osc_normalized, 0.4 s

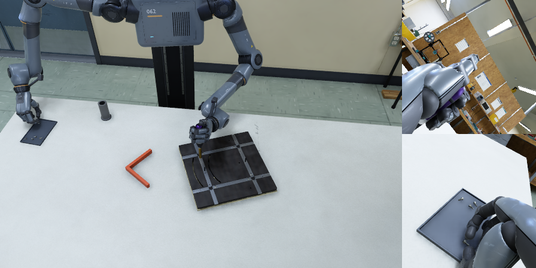R 265 -619 18, -1 24 -97, 99 -14 -4, 2, tips 18 33 107, 25 60 109, 6 44 75, -13 41 66. L 546 41 194, 25 -93 25, -92 -31 -22, 0, tips 69 -94 79, 25 -47 84, 6 -35 72, -13 -37 72. Base. Camera 1411 43 1087, -69 5 -73, 7 100 0

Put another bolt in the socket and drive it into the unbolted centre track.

[0.000, 0.000, 0.000, 0.000, 0.000, 0.000, 0.95, 0.000, 0.000, 0.000, 0.000, 0.000, 0.000, 0.000, 0.000, 0.000, 0.000, 0.000, 0.000, 0.010, 0.004, 0.011, 0.000, 0.000, 0.000, 1.00, 0.000, 0.000, 0.000, 0.000, 0.000, 0.000, 0.000, 0.000, 0.000, 0.000, 0.000, 0.000, 0.000, 0.000, 0.000]
